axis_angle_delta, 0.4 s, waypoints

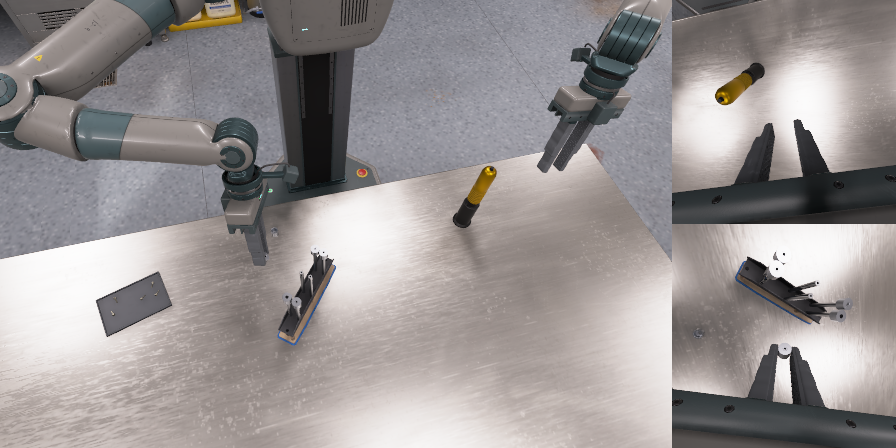R 536 -255 159, 32 -1 -95, 90 -32 31, 18. L 524 371 262, 22 -13 -97, 2 99 -13, 30. Camera 922 -217 922, -48 15 -87, 25 97 3

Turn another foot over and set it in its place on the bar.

right position: 4.5 5.6 4.2; rotation: 0.94 -0.12 -0.31 35.9; gripper: 0.0
left position: 0.0 0.0 0.0; rotation: 0.98 -0.14 0.11 0.1
